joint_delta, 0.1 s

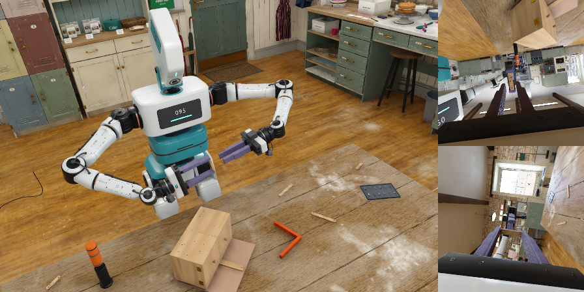R joints 78 53 -100 104 22 45 142, 431 -6 1067, 1 99 17, 0 17 -99, 60. L joints 92 63 -100 108 -8 45 88, 431 61 1078, 0 -98 -17, 100 0 0, 28. Torso joints 341. Base. Camera 1438 -400 1854, -77 34 -55, 45 89 -8

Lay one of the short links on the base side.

R500500500500500500500490 L503518502492498528502500
